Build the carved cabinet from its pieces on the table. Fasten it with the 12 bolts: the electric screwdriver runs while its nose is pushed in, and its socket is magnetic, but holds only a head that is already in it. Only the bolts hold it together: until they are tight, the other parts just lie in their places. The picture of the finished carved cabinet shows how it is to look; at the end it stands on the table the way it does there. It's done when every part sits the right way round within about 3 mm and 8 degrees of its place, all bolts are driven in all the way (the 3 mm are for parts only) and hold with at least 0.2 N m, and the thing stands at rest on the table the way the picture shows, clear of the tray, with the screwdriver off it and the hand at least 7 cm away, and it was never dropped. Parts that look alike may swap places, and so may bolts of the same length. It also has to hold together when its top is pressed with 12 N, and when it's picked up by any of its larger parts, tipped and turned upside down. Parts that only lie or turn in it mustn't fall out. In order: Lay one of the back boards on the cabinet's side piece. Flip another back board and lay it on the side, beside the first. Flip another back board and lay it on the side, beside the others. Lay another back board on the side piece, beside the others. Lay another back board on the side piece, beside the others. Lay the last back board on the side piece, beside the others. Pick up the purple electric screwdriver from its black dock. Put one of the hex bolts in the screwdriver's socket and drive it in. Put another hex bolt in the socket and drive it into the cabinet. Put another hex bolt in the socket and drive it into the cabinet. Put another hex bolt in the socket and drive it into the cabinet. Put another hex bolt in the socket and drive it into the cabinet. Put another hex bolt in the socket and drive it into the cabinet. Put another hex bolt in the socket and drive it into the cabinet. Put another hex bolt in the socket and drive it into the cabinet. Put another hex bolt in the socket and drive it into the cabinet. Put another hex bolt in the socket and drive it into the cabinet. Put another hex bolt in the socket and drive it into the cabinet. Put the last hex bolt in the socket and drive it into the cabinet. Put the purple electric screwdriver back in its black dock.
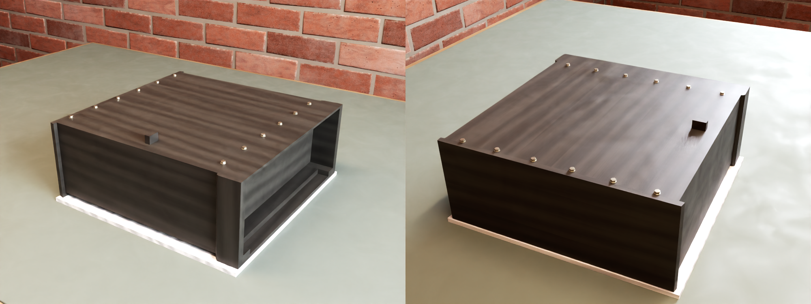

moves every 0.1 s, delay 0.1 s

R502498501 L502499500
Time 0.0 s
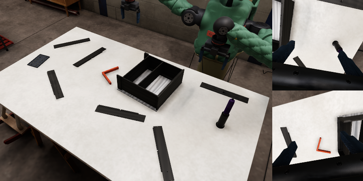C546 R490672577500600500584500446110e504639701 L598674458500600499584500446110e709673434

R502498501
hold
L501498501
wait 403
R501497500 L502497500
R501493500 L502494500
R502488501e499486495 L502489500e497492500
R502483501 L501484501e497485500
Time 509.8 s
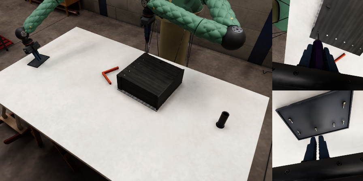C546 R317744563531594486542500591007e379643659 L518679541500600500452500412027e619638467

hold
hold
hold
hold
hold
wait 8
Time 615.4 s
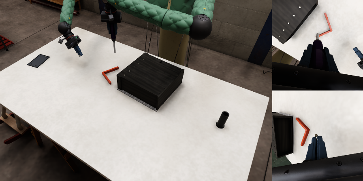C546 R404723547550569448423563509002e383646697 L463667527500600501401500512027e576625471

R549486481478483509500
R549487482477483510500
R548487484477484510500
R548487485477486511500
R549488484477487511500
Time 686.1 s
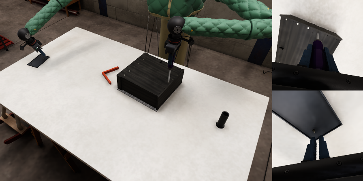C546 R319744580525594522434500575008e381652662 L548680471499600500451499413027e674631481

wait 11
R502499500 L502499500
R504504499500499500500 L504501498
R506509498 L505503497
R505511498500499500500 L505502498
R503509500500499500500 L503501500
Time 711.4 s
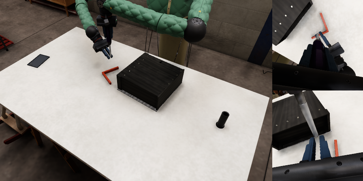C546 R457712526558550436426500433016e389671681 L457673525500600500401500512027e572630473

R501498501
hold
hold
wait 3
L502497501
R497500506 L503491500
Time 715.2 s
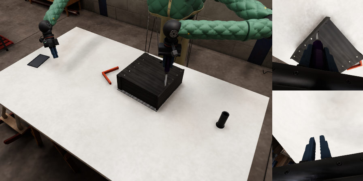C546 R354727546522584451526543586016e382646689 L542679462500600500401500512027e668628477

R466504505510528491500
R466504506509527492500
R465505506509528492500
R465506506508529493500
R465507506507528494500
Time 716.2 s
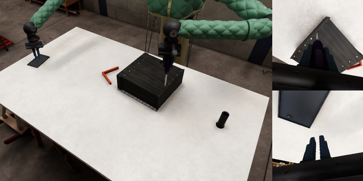C546 R317735552505593463597505525011e380646676 L542679462500600500401500512027e668628478

R465514507503515498500
R471515505501508499500
R479514503
R489509502500500501500
hold
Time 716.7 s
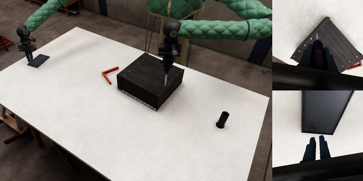C546 R301743555502594466600499502011e381651665 L542679462500600500401500512027e668628478

hold
hold
hold
hold
hold
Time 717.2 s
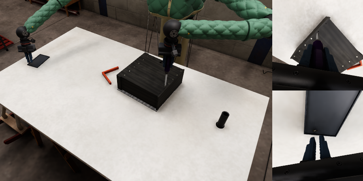C546 R300744555501594466600500503011e382652664 L542679462500600500401500512027e668628478

hold
hold
R502497500500500500489
R500502500
R498507499
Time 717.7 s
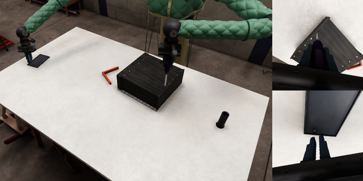C546 R300744555501594466600500503000e382652664 L542679462500600500401500512027e668628478

R497509499
R499506498
R501503499
R502501501
R501498503
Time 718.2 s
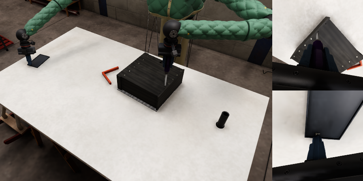C546 R299748554501594466600500503000e382654660 L542679462500600500401500512027e668628478

R501497505
R501496506
R502497506
R502497506
R501498507
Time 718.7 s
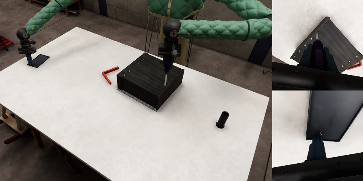C546 R299748557501594466600500503000e382654662 L542679462500600500401500512027e668628478

R501498507
R501497506
R501497506
R501498506
R502496504
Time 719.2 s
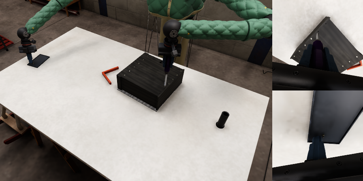C546 R299748560501594466600500503000e382653665 L542679462500600500401500512027e668628478

R502492501501500500514
R502489498503500500507
R502490497505500501509
R502490498507500501500
R501491499507500501500
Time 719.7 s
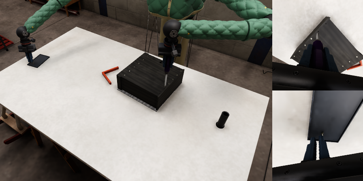C546 R299746559501596471600500503008e382652664 L542679462500600500401500512027e668628478

R501493500505500500500
hold
R502497501
hold
hold
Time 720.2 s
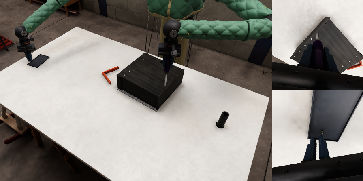C546 R299744559501597477600500503008e381650661 L542679462500600500401500512027e668628478

hold
hold
hold
hold
hold
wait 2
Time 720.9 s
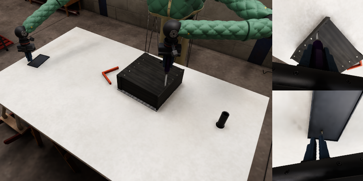C546 R299744559501597477600500503008e381650661 L542679462500600500401500512027e668628478

hold
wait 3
R501497500
R500494500500496502500
R499492500500491503500
R499493501501484505500
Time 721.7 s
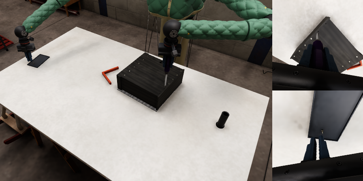C546 R299743559500597477600501507008e381650661 L542679462500600500401500512027e668628478

R499495501502478507500
R500495501502474508500
R500495501502473509500
R500495501503472509500
R500495501503472509500
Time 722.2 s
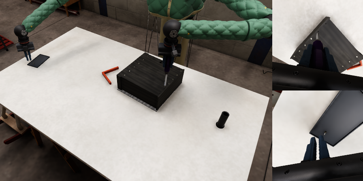C546 R298742559497598479590511542008e381649662 L542679462500600500401500512027e668628478

R500496500504472508500
R499497501504472508500
R500496500504472507500
R500495502504472507500
R500495501504471507500
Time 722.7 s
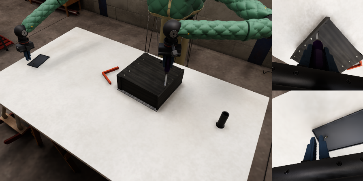C546 R297741559493598483552518583008e381648661 L542679462500600500401500512027e668628478

R499495501504472507505
R499495500505472507500
R499495500505472507500
R499495500505472506500
R499495501505472506500
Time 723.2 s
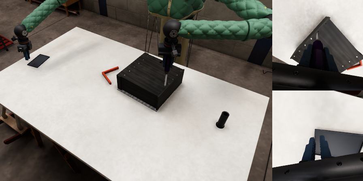C546 R296740559489598487503514599013e380647660 L542679462500600500401500512027e668628478

R499495501506472506500
R499496501506472506500
R499495500506472505500
R500495500506472505503
R500496500506472505500e500499484
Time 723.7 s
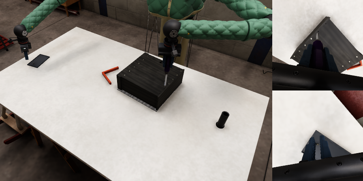C546 R294738559485598491454501589013e380645659 L542679462500600500401500512027e668628478

R499497501507471505496
R499496500507472505500
R499497500507472504500
R500499500507472504500
R500500500508472504500
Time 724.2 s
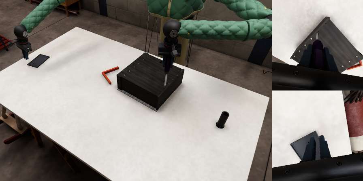C546 R294738559481598494420489559011e380643658 L542679462500600500401500512027e668628478

R500500500508472504500
R500500501508472503500
R501500502509472503500
R501500501509473503500
R501500501509473503500
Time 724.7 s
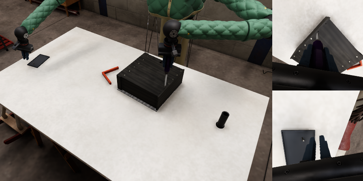C546 R293739560477597498403477505011e380643656 L542679462500600500401500512027e668628478

R500500501509472502500
R501500501509472502500
R501500501509473502500
R501500502510473502500
R500499501510473502500
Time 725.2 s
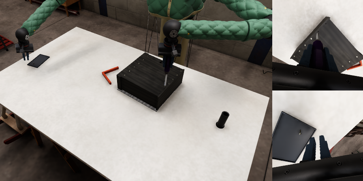C546 R292741560474596502414477455011e380643654 L542679462500600500401500512027e668628478

R500499501510473501500
R500500501510473501500
R501500501511473501500
R501501501511472501500
R501500501510475500500
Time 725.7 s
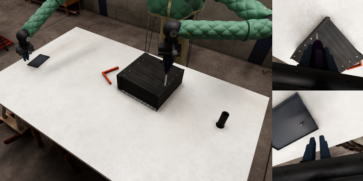C546 R292742560470595506446488416011e380643652 L542679462500600500401500512027e668628478

R501501502509478500500
R501501500507484501500
R501502501505489501500
R502501501
hold
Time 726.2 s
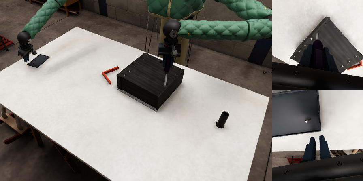C546 R291744560467594509475500403011e380643651 L542679462500600500401500512027e668628478

hold
hold
R501497500
hold
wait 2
R501500503500500500489
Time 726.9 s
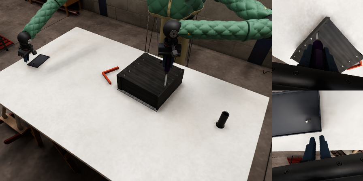C546 R292744560467594509474500403011e380643650 L542679462500600500401500512027e668628478

R499505506
R498508507
R499507505
R501504502
R502502501
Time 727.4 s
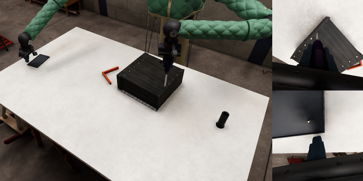C546 R290748563468594509474500403000e381645650 L542679462500600500401500512027e668628478

R503500500
R506498499
R508497498e502501488
R509498499
R508497499
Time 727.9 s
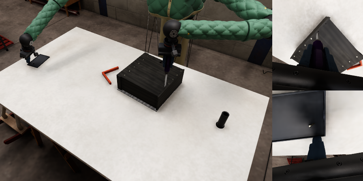C546 R293749562467594509475500403000e381644651 L542679462500600500401500512027e668628478

R508498499
R508498498
R508498499
R508497500
R508497500
